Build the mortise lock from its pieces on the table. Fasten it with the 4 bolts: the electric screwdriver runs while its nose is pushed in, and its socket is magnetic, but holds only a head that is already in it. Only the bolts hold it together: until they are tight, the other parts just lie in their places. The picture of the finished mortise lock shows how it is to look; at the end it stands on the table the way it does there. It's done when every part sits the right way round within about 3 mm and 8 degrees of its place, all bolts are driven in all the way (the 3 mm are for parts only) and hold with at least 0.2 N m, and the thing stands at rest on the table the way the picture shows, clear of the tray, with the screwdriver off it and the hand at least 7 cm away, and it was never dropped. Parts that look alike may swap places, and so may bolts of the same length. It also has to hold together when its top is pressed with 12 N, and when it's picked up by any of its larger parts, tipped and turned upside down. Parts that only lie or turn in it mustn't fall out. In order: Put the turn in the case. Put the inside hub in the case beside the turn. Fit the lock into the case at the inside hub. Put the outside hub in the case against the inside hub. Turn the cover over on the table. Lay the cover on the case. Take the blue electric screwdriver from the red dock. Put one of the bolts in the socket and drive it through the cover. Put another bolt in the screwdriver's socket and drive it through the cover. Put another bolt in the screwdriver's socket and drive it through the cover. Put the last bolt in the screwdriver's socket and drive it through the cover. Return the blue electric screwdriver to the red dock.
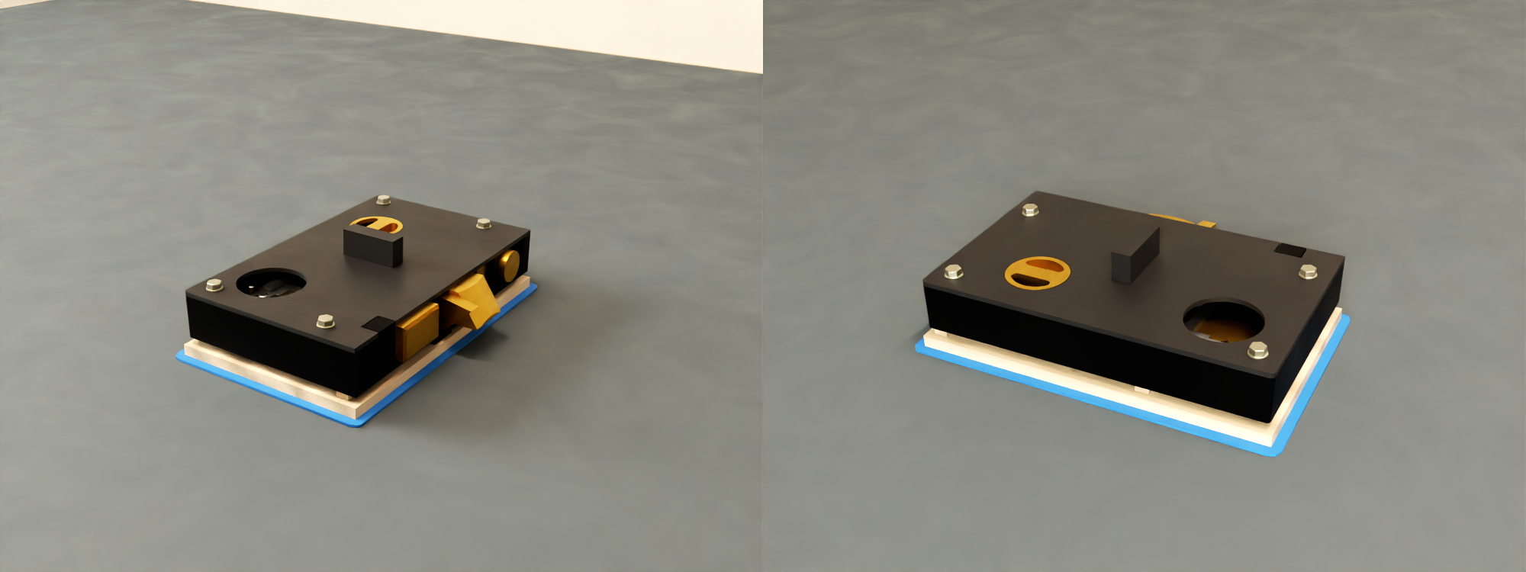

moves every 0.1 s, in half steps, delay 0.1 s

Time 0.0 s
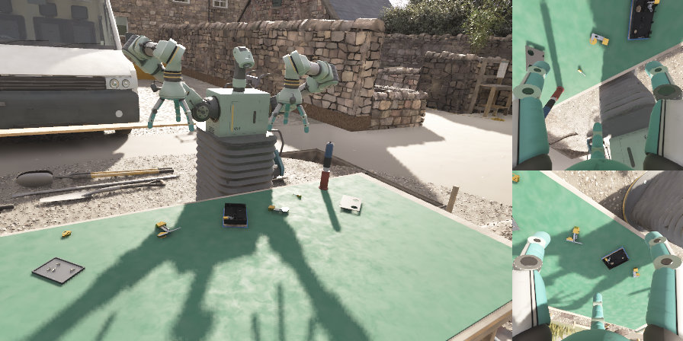C520 R429570550500600500587499550142t500418647i571541647m429541647e383512603 L535572582500600500413500450142t500582647i571459647m429459647e578526636

R501496504 L501498504
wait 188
R496498503
R491500504
R481502506500502498500
R473504509499504496500
R463508511501504494500
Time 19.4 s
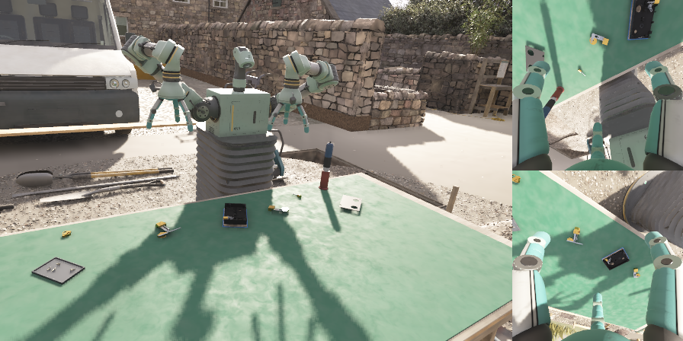C520 R427570550501600500587499550142t500418647i571541647m429541647e381513605 L535572582500600500413500450142t500582647i571459647m429459647e578526636

R457514512500504492500
R452520513502502489500
R450526514502502489500e447552512
R450532515504500487500
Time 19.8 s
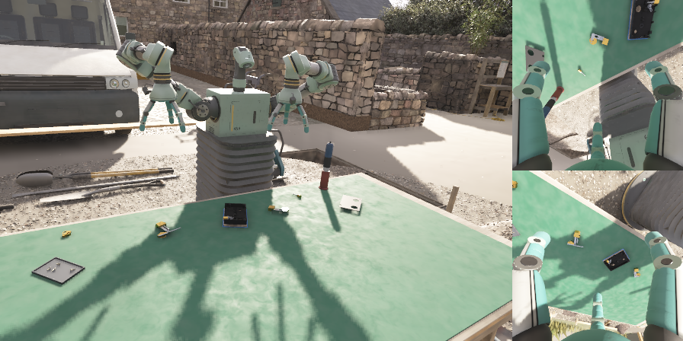C520 R420573551507600501588494548142t500418647i571541647m429541647e372520608 L535572582500600500413500450142t500582647i571459647m429459647e578526636

R452540517504500487500e445570508
R459548520505498485500e446578506
R467556518505494485500e449586501
R479562518507490484500e456592494
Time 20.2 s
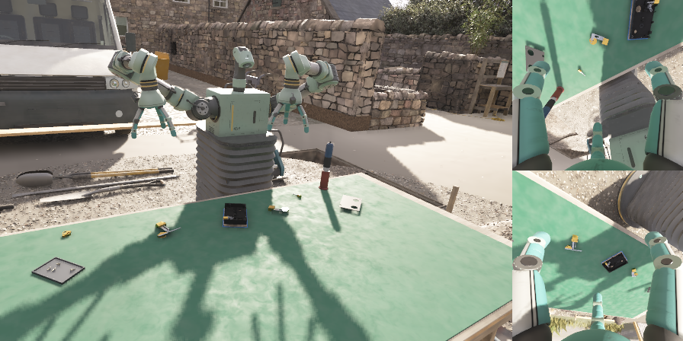C520 R412581554516599503587485548142t500418647i571541647m429541647e362533610 L535572582500600500413500450142t500582647i571459647m429459647e578526636

R493566516507486484500e464598484
R508570513507482482500e473602477
R522570510505478483500e482604467
R538566507505474485500e492602457
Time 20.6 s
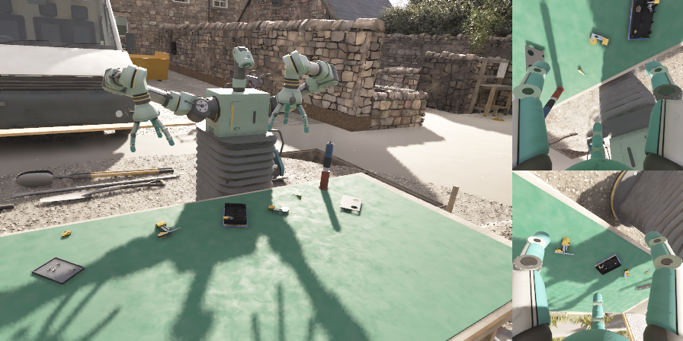C520 R411593556525596509580474554142t500418647i571541647m429541647e356551607 L535572582500600500413500450142t500582647i571459647m429459647e578526636

R552560506504470487500e504600446
R566556504502466487500e519594437
R578548502498462490500
R586536500497460493500e541576425
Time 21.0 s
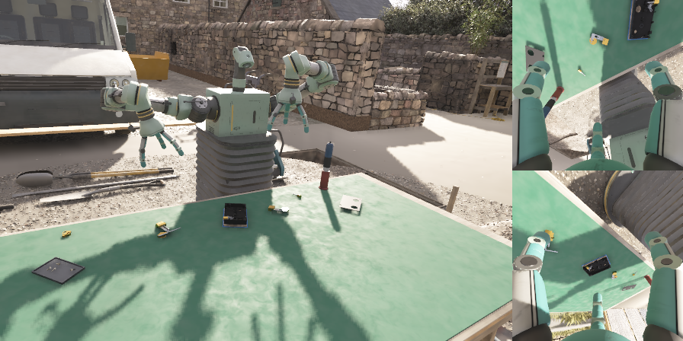C520 R420604557531594516566466567142t500418647i571541647m429541647e358567598 L535572582500600500413500450142t500582647i571459647m429459647e578527636

R591524499493458495500e550560421
R593514499489456496500e557540422 Le499498496
R594508501488456500500e564528421
R594500503484454503500e570518420
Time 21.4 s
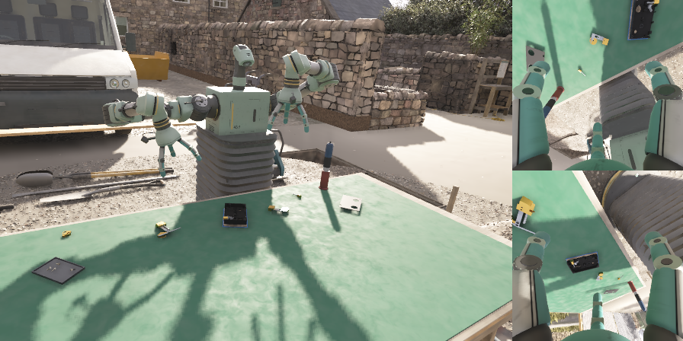C520 R435609556530593520547467582142t500418647i571541647m429541647e366576586 L535572582500600500413500450142t500582647i571459647m429459647e579526635

R600480502481452506500e581498413
R590480501481456508500
R576478502481462510500e572478438
R566474504481464510500 Le494504499
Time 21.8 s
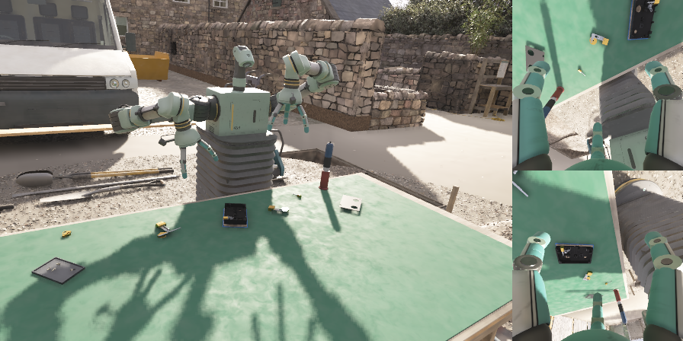C520 R450608556521596518524477594142t500418647i571541647m429541647e380575572 L535572582500600501413500450142t500582647i571459647m429459647e578526636

R558472505479468510500e563460456
R552474505479472510500 Le494508499
R545470504480474512500e551450470
R538478505484478511500
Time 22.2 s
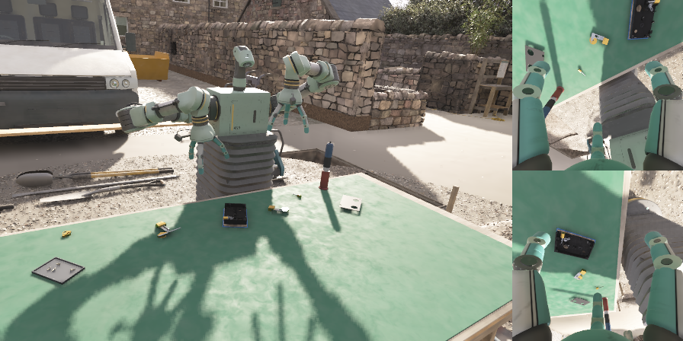C520 R460603556512599509506490599142t500418647i571541647m429541647e391569565 L535571582500600500413500450142t500582647i571459647m429459647e578526636

R529476505485482509500
R523478504487486507500
R517484503489490506500e525474491
R513488504493492505500
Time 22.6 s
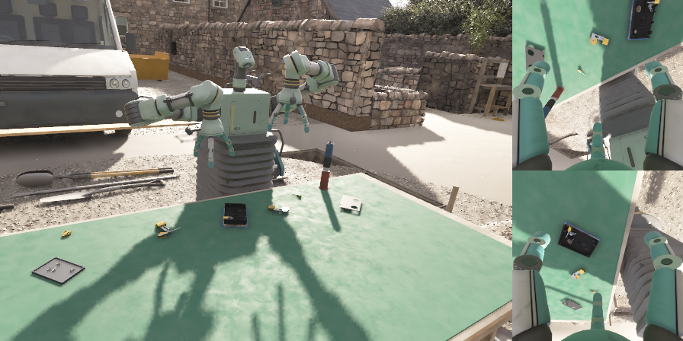C520 R465600556506600501495499600142t500418647i571541647m429541647e396563563 L535572582500600500413500450142t500582647i571459647m429459647e578526636

hold
hold
hold
hold
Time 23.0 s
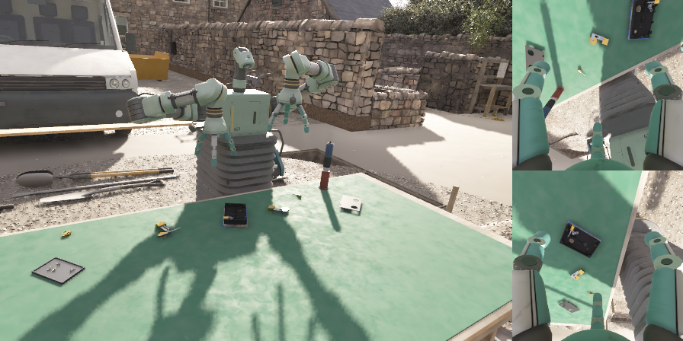C520 R466599556504600499493501600142t500418647i571541647m429541647e398561562 L535572582500600500413500450142t500582647i571459647m429459647e577526636

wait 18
R503496504t500503500i497499500m503499500
R509500504498492500500t500512500i490494500m510494500 L509498506
R522506506498484500500i490494500m510494500 L522500508
R543516510498464498500t500510499i491495499m509495499 L546502516
R564526514498448498500t500507499i491495499m509495499 L569506520
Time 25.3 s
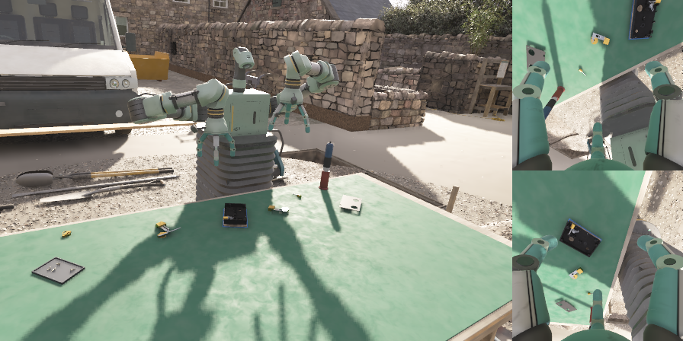C520 R469601557504600499484502599122t500431647i560534647m440534647e400562561 L537572583500600500413500450142t500582647i571459647m429459647e580526638

R585538517496428499500t500505500i490494500m510494500 L593510527
R595548521494418499500t500505500i489494500m511494500 L608512531
R602556522493414497500t500506500i489494500m511494500 L614518534
R600562524493414497500t500508500i490494500m510494500 L614524534
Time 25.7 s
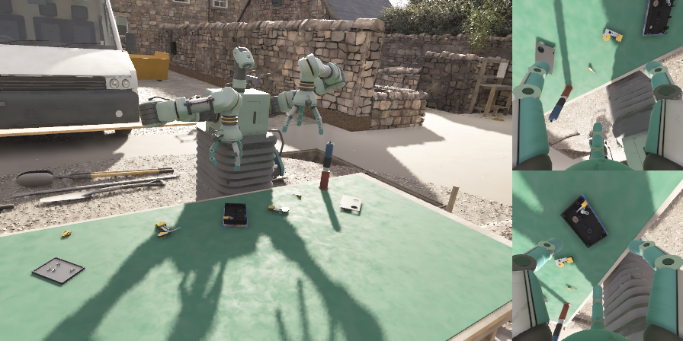C520 R485609560505600499442504581098t500438646i547527647m453527647e413564556 L555575587500600500413500450142t500582647i571459647m429459647e591528647

R598566522493416497500t500509500i490494500m510494500 L610534532
R593570519493418497500t500509500i490494500m510494500 L609540530
R591574520493420497500t500509500i490494500m510494500 L609546530
R589578518492424500500t500509500i490494500m510494500 L609548530
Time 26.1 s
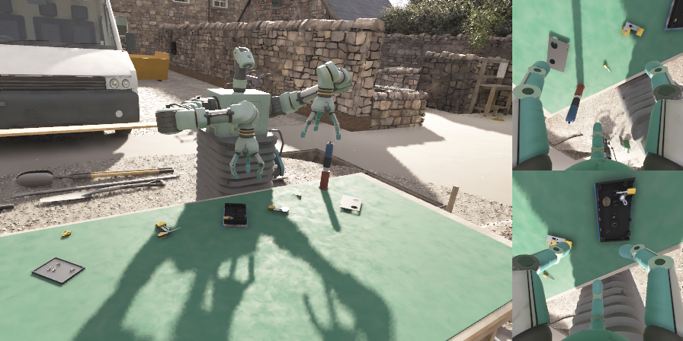C520 R502621563507600498410507543073t500449646i536521647m464521647e428569553 L574581592500600500413500450142t500582647i571459647m429459647e601533657

R587582518492426500500t500512500i490494500m510494500 L606550531
R581582517492430500500t500512500i490494500m510494500 L603552529
R570578515493436497500t500512500i496498500m504497500 L601558530
R559566513495446497500t500512500i495498500m504497500 L597562529
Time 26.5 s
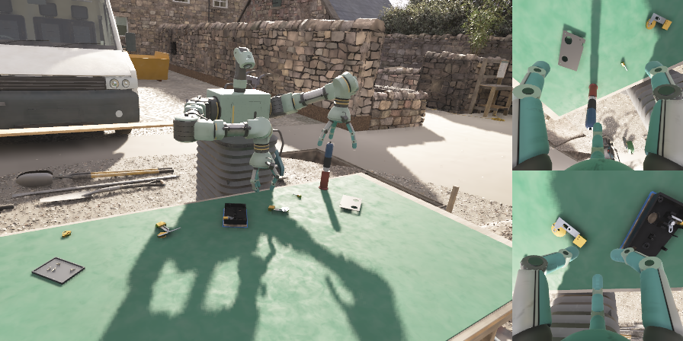C520 R516636566508600497400508500047t500463646i525514647m475514647e443575553 L593591598499600500413500450142t500582647i571459647m429459647e609540666

R543548510496462499500t500512500i497498500m503498500 L595566527
R528528507498476498500t500503499i492496498m508496498 L590568526
R513512504t500509496i483490493m517491493 L584566525
R502502502500496498500t500516493i476486487m524487487 L573558521
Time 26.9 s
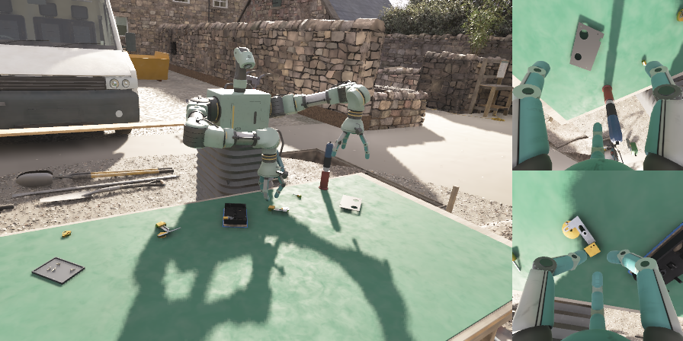C520 R523643567509600497402508481027t500474645i517510645m483510645e449578554 L609603602499600500413500450142t500582647i571459647m429459647e614547672

Rt500516494m519489489 L554542516
Rt500495504i513507506m487507506 L534528510
Ri516511508 L515512505
L505504503
